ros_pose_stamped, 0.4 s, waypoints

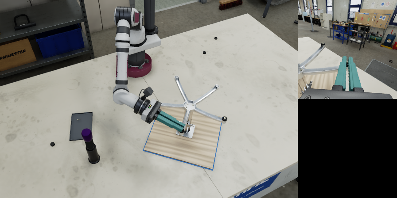R 580 -77 220, 78 59 -20, 61 -79 3, 5. Camera 1041 -421 1014, -59 28 -75, 43 90 0
pose: {position: {x: 0.5802, y: -0.0772, z: 0.2199}, orientation: {x: -0.731, y: -0.260, z: -0.601, w: 0.192}}
gripper: {position: 0.0052}

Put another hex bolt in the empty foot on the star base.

pose: {position: {x: 0.5802, y: -0.0772, z: 0.2172}, orientation: {x: -0.731, y: -0.260, z: -0.601, w: 0.192}}
gripper: {position: 0.0004}
